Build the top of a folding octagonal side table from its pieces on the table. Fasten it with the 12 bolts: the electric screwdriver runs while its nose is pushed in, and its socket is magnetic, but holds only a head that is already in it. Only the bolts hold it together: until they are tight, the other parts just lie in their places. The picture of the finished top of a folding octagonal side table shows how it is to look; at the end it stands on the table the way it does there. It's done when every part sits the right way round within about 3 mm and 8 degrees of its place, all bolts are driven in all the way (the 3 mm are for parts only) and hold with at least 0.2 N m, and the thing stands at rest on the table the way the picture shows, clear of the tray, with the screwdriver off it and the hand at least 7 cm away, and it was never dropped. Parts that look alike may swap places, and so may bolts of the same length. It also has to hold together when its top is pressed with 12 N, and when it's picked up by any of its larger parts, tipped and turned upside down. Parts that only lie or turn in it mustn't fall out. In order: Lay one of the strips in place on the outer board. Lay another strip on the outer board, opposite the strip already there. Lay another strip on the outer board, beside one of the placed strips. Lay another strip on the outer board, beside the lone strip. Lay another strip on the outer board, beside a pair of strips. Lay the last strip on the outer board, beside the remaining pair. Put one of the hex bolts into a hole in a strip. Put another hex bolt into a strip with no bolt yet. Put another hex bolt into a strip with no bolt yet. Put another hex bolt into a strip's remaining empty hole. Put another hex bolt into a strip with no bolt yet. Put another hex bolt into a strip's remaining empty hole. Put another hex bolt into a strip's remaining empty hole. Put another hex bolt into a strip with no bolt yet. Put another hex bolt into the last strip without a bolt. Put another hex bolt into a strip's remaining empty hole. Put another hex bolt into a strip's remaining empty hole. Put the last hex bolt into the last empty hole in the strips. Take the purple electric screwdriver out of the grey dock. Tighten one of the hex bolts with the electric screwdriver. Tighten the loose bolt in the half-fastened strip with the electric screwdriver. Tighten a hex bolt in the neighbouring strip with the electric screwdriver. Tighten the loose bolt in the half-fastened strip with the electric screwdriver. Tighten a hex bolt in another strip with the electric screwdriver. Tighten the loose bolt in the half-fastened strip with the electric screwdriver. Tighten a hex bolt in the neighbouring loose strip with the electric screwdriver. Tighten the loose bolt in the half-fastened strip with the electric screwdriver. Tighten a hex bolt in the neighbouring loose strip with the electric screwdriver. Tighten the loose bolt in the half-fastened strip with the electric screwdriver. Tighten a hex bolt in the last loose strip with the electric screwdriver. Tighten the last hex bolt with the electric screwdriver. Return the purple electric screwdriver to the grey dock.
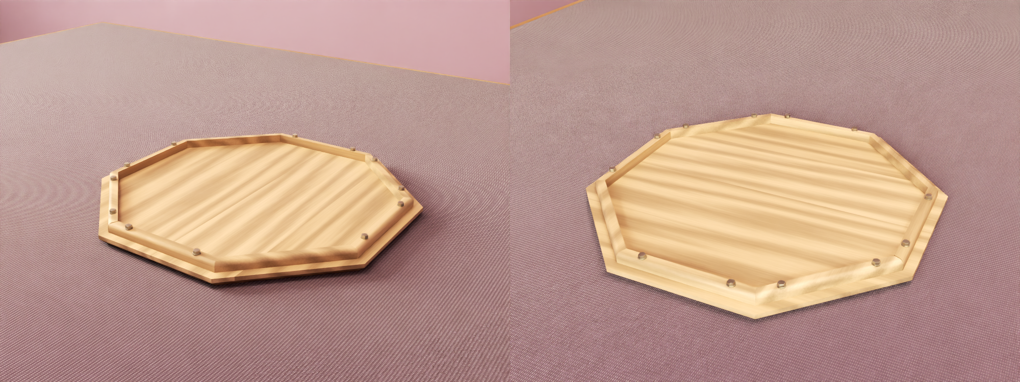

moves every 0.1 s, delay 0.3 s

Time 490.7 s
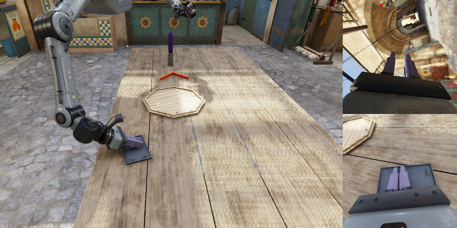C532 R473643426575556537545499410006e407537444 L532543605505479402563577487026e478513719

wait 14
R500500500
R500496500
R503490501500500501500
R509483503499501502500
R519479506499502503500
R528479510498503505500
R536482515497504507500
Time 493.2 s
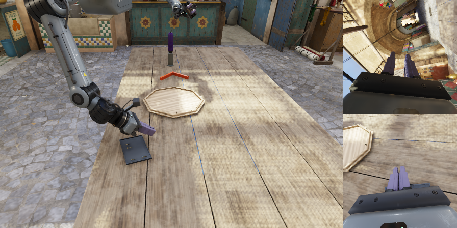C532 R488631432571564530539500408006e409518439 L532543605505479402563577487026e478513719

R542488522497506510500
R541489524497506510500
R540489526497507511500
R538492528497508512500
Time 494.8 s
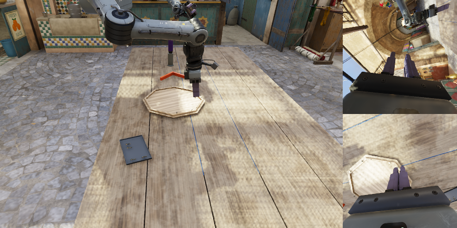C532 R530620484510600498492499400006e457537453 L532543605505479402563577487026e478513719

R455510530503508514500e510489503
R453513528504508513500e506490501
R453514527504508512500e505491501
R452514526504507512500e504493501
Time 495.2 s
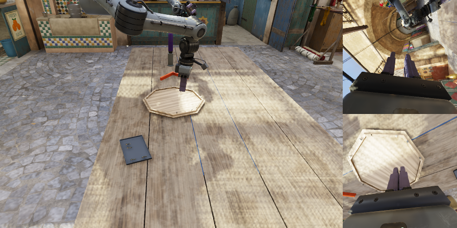C532 R513621500488599500479498402006e467530456 L532543605505479402563577487026e478513719

R452515524504507511500e503494501
R453515522504507510500
R456515520504506509500e494511498
R462515516504505508500
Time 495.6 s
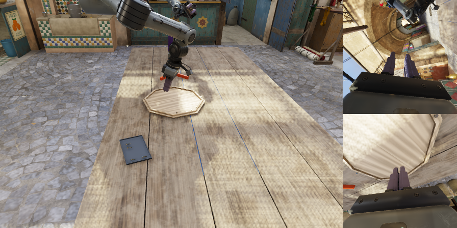C532 R492627511471596507469498405006e470526457 L532543605505479402563577487026e478513719

R474510511503504506500
R485505507
R493503504501501501500
hold
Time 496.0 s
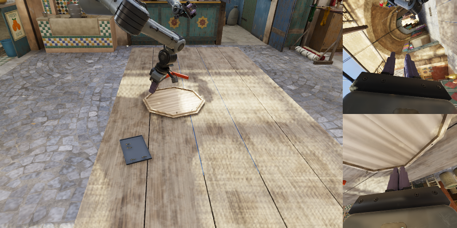C532 R474633519460591515461498408006e468530457 L532543605505479402563577487026e478513719

R499501500
hold
R500500500
hold
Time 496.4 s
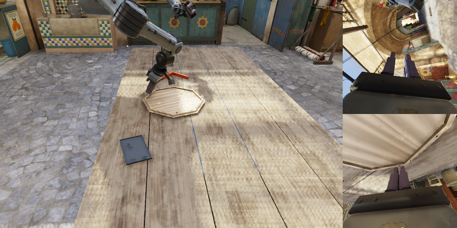C532 R471635521459590517459499409006e467532457 L532543605505479402563577487026e478513719

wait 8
R500501500
R500503500
R499504500
R499505501
R499505500
R499505500
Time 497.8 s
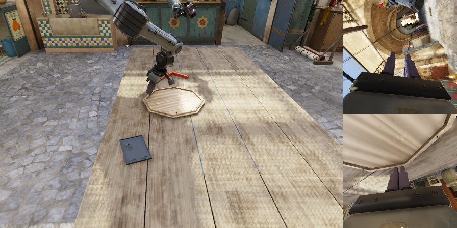C532 R471635521459590517459499409006e467532457 L532543605505479402563577487026e478513719

R500506500
R500506500
R500504500
R500503500
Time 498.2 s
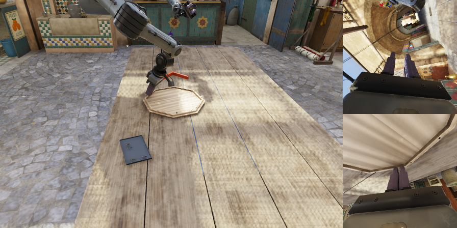C532 R471637521459590517459498409006e467533457 L532543605505479402563577487026e478513719

hold
R500501499
hold
R499501500
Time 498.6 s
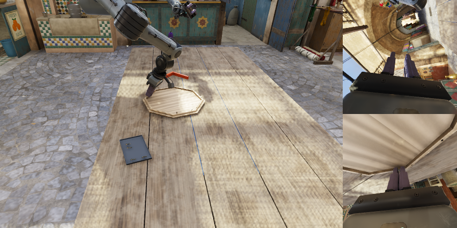C532 R471639521459590517459499409006e467534458 L532543605505479402563577487026e478513719

hold
R500501500
R500501500
hold
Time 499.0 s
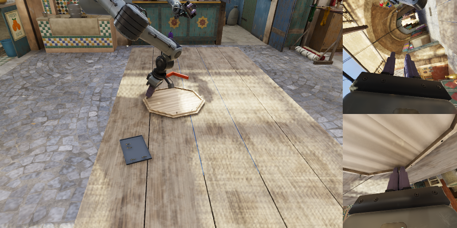C532 R471640521459590517459499409006e467534458 L532543605505479402563577487026e478513719

hold
R500501500
hold
R500501500
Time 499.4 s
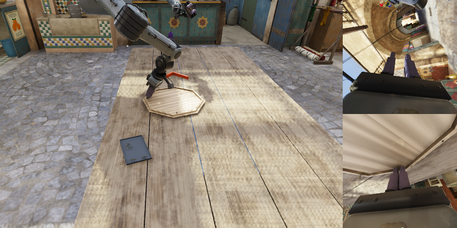C532 R470640521459590517459499409006e467535458 L532543605505479402563577487026e478513719

R500501500
R500502500
R500503500
R500503500
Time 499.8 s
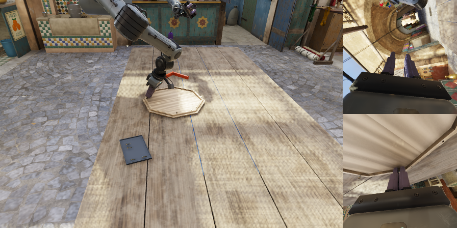C532 R470640521459590517459499409006e467535458 L532543605505479402563577487026e478513719

R500503500
R500502500500500501515
R500501500500500501510
hold
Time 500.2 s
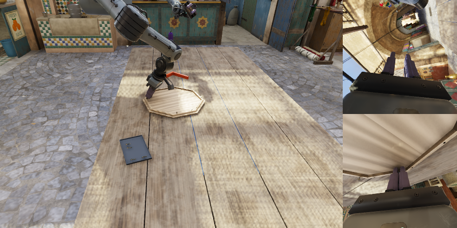C532 R470642521459590517459499409006e467535459 L532543605505479402563577487026e478513719

hold
hold
hold
hold
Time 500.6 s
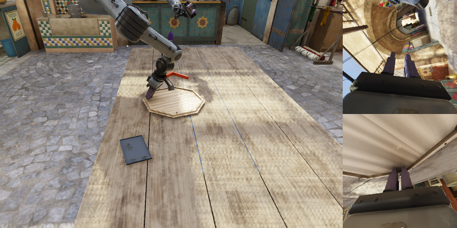C532 R470642521458589517459498409020e468536459 L532543605505479402563577487026e478513719

hold
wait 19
R500497500
R501493499500500500494
R503488496501501499500
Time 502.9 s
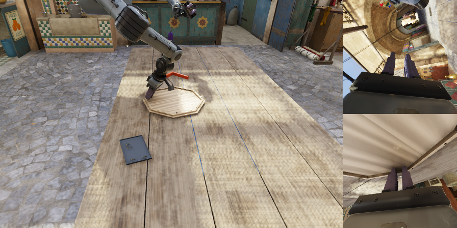C532 R470642521458589517459498409016e468536459 L532543605505479402563577487026e478513719

R505483493503502499500
R512483484508504499504
R520485476512507498500
R525486469513509496500
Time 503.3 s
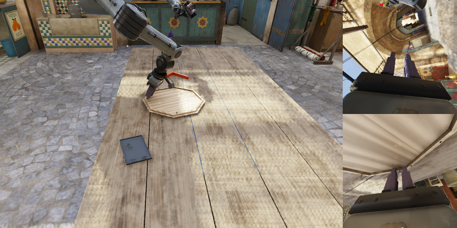C532 R471638520459590518458500409016e467534458 L532543606505479402563577487026e478513719

R527488467514509494500e473484482
R527489466514510493500
R527491465513510492500
R527493464511511490500
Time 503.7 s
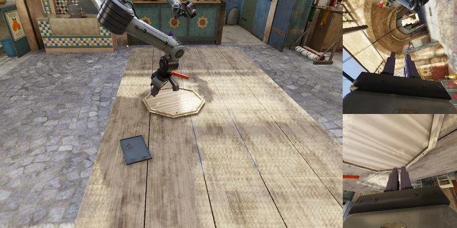C532 R481631509467586538449517416010e456528449 L532543605505479402563577487026e478513719

R526494464510511489500
R524495464508510487500
R522497464506510486500
R519499463504510485500
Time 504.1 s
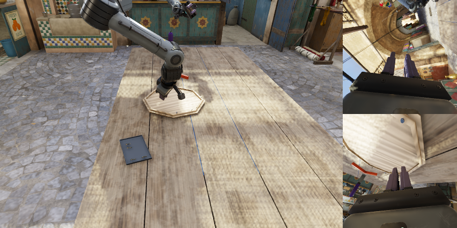C532 R493627494486580558441540430010e446523443 L532543605505479402563577487026e478513719

R516500462502510484500
R510501462500509483500
R505502463498507483500
R500501465495506483500
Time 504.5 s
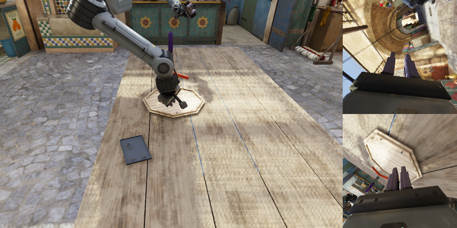C532 R503626477512575565442558443010e437522441 L532543605505479402563577487026e478513719

R495500466493505483500
R491501468492504484500
R489501471491503485500
R486501474489501485500
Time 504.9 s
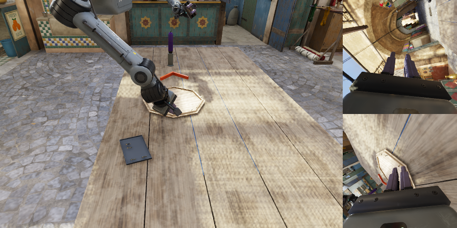C532 R505626461538572559454569445010e426520439 L532543605505479402563577487026e478513719

R482501475488500485500
R478502476488499486500
R475502477487498487500
R475503478486497488500
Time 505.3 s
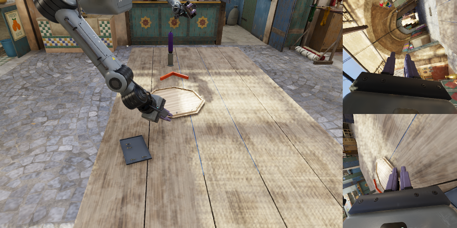C532 R500627447556569547469569435010e416516438 L532543605505479402563577487026e478513719

R474504479486496489500
R473505481486495489500
R471506482486495489500
R470508484486494490500
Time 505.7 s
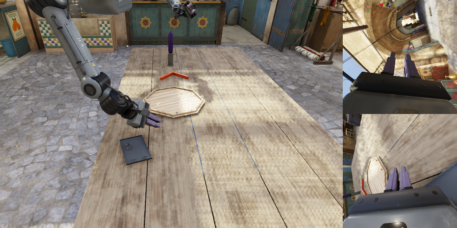C532 R489628437567565535484559421010e410513438 L532543605505479402563577487026e478513719

R470509485486493491500
R470509486486492492500
R470508486486492492500
R469509486486492492500e504526505
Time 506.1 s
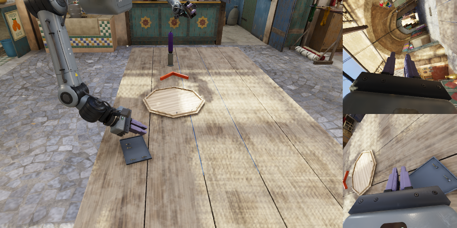C532 R476631429574561528500541409010e409515438 L532543605505479402563577487026e478513719

R469510488486491493500
R473509489486491493500
R473510489487491494500e488538516
R479509493491493496500
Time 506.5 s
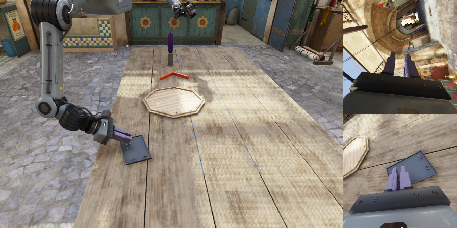C532 R462635422577558525516520403010e410525440 L532543605505479402563577487026e478513719

R485506496494496498500
R494503497497498498500e492513506
R498501498499499499500
R499500499
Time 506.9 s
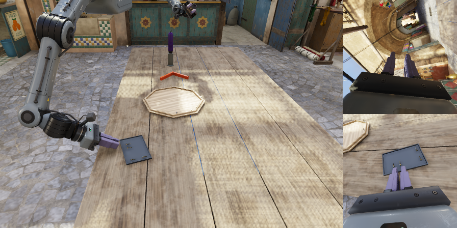C532 R452638419579557525529502404010e406539446 L531543606505479402563577487026e478512719

hold
hold
hold
hold
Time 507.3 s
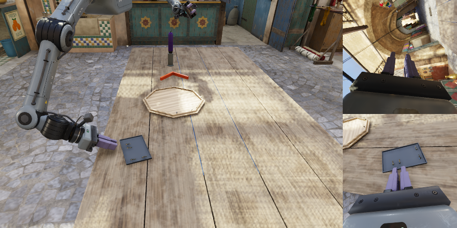C532 R451639418579556525530500405010e404542447 L532543605505479402563577487026e478513719

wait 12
R501501500
R503501501
R505501502
R506500501
R505500501
R505501501
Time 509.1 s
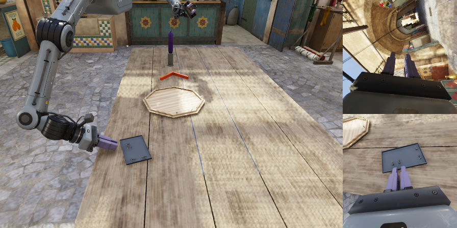C532 R451639418579556525530500405010e405542447 L532543605505479402563577487026e478513719

R505501502e500494498
R505501502
R505500502
R506500502
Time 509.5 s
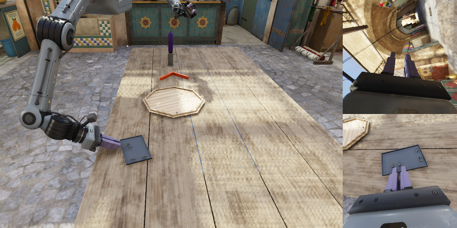C532 R454639419579556525530500405010e406541446 L532543605505479402563577487026e478513719

R505500501
R505501502
R505501502
R505500502
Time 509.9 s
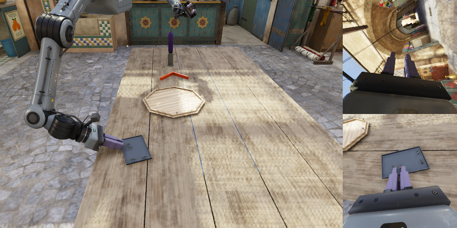C532 R456639420579556525530500405010e406539445 L532543605505479402563577487026e478513719

R505501502
R505501501
R505501501
R505501501
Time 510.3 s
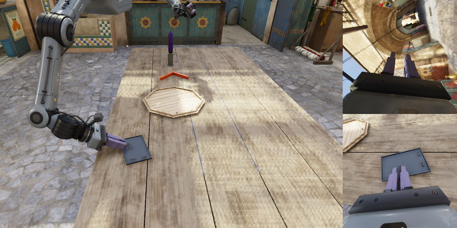C532 R458640421579556525530500405010e407538444 L532543605505479402563577487026e478513719

R505501501
R506500501
R506500502
R504502501
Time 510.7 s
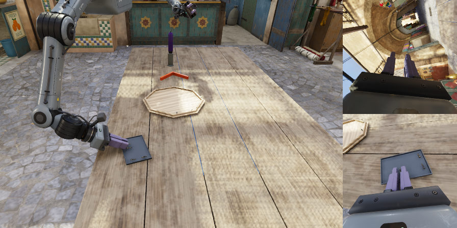C532 R461640421579556525530500405010e408537444 L532543605505479402563577487026e478513719

R503503501
R502503501
R501502501
R500503500
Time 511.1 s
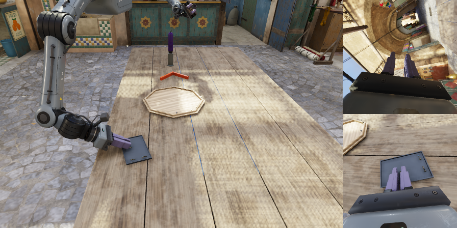C532 R463641422579556525530500405010e409537444 L532543605505479402563577487026e478513719

R500503500
R500503501
R500503500
R499503500
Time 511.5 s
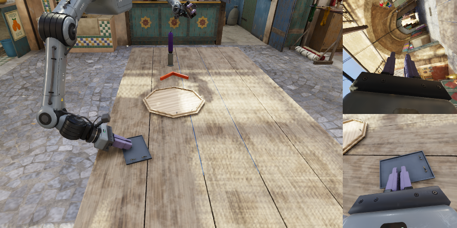C532 R463642422579556525530500405010e409538444 L532543605505479402563577487026e478513719

R500500500
R500500501
hold
hold
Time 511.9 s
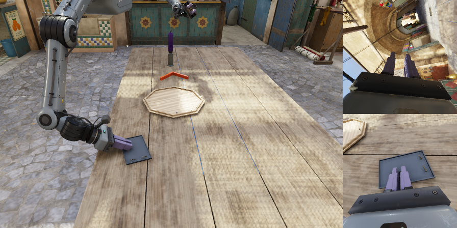C532 R463643422579556525530499405010e409540445 L532543605505479402563577487026e478513719

hold
hold
R499500500
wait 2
R500501500
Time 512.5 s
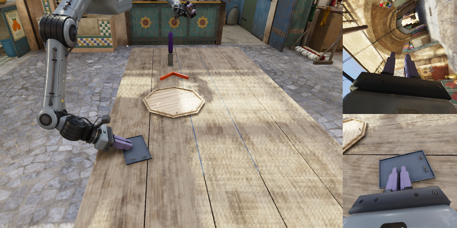C532 R463643422579556525530500405010e409539445 L532543605505479402563577487026e478513719

hold
hold
hold
hold
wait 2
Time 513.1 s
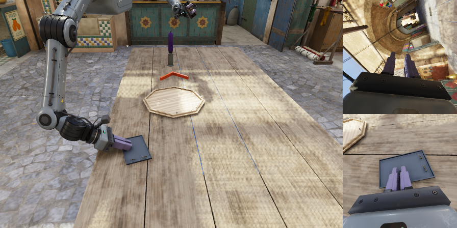C532 R463643422579556525530500405010e409539445 L532543605505479402563577487026e478513719

hold
R499500500
R499499500
hold
R501500500
R501501500500500500490
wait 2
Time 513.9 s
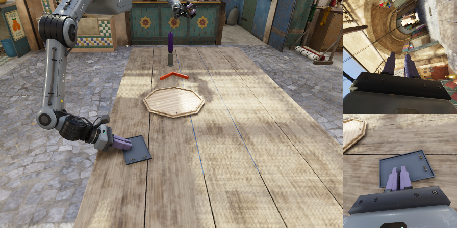C532 R463642422579556525530500405010e409539445 L532543605505479402563577487026e478513719

hold
hold
hold
hold
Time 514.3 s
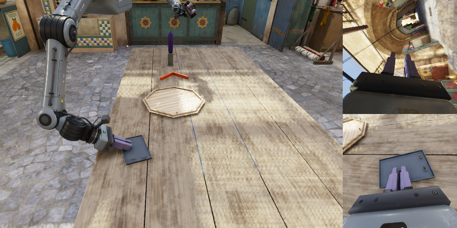C532 R463643422579556525530500405007e409539445 L532543605505479402563577487026e478513719

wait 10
R500497500
R499493501
R500489501501502500500
R501485502503504501500
R501485505506506502500
